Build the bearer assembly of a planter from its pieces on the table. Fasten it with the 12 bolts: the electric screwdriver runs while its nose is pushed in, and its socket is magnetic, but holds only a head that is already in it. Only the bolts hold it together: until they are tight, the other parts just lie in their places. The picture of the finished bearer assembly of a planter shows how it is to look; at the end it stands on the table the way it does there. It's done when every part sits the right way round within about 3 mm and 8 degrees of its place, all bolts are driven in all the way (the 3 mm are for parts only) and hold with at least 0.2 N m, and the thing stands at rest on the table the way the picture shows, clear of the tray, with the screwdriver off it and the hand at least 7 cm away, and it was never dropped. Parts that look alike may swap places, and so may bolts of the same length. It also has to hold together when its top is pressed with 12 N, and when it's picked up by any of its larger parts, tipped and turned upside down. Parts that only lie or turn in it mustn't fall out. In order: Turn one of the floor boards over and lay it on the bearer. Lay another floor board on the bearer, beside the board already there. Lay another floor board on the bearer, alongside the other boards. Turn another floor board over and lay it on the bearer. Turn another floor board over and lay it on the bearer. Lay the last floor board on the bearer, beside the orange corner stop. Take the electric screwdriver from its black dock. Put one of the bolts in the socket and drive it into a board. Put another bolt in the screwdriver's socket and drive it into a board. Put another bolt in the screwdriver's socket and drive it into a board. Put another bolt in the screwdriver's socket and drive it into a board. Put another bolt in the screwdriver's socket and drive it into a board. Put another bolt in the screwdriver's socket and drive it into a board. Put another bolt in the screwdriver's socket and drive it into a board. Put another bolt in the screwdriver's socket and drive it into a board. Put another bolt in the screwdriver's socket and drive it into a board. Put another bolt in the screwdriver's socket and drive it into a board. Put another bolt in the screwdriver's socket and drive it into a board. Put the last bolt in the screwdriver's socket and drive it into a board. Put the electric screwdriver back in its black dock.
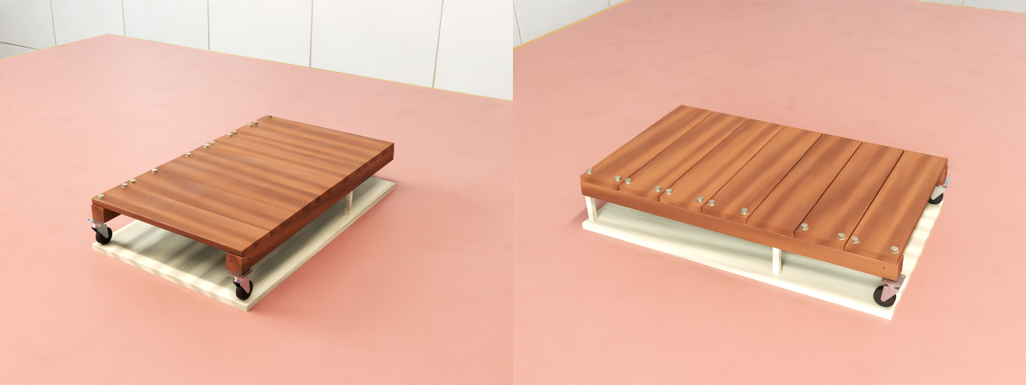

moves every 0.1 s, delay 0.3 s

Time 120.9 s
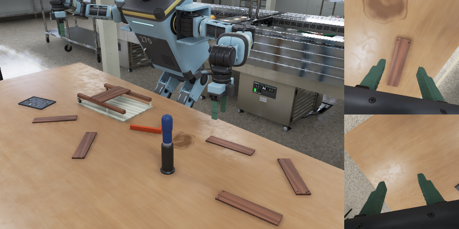C526 R344594694500600500549500413060e357571763 L541626504501600500556500583060e572571575

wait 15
L501506499
L503514498
L505524496
L508532493500501500500
L508537493
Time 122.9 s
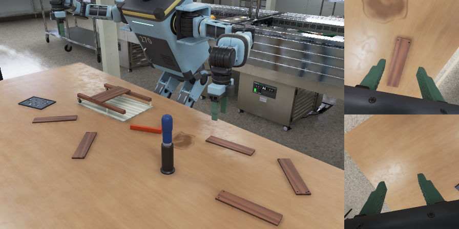C526 R344594694500600500549500413060e357571763 L541628504501600500556500583060e571571575

L507537494
L504531496
L501524498
L500516500
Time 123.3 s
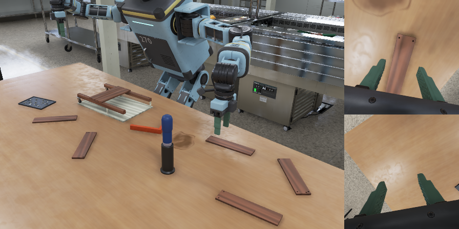C526 R344594694500600500549500413060e357571763 L544642501501600500556499583060e569573573

L500509501
L500504500
hold
hold
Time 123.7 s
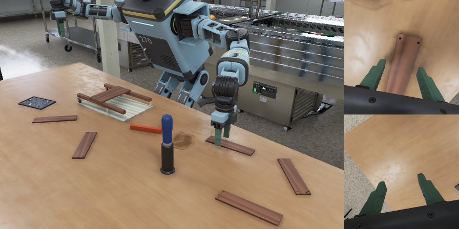C526 R344594694500600500549500413060e357571763 L545652501501600500556499583060e566576572

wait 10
L501502501
L501504501
L501504501
L500503501
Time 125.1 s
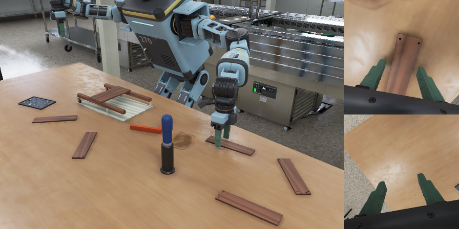C526 R344594694500600500549500413060e357571763 L545652501501600500556500583060e566576571

L501502501
L501502500
hold
L500500500
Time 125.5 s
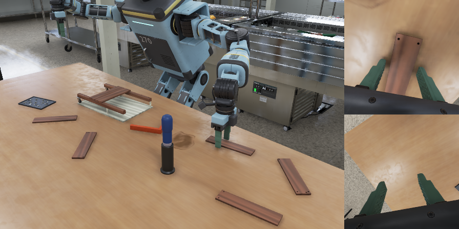C526 R344594694500600500549500413060e357571763 L545654501501600500556499583060e566576572

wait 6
L499500500
L499499500
L499498500
hold
hold
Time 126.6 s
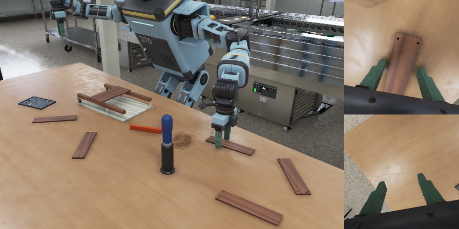C526 R344594694500600500549500413060e357571763 L545654501501600500556499583060e566577572

L500500500500500501492
hold
hold
hold
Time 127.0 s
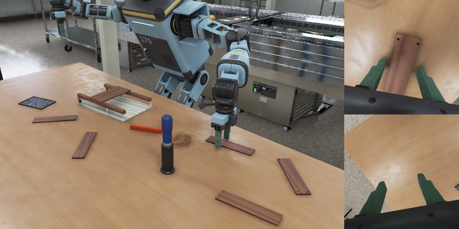C526 R344594694500600500549500413060e357571763 L545654501501600500556499583060e567576572

L500500500500501499482
hold
L500500500500500500500
L500500500
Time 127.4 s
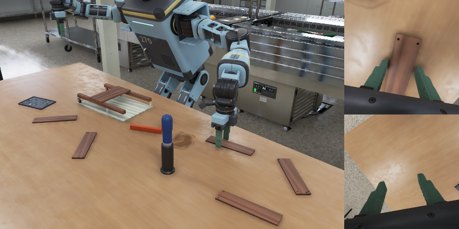C526 R344594694500600500549500413060e357571763 L545654501500600500556500583052e567576572

hold
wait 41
L500494500
L500486501
L494476507500502500500
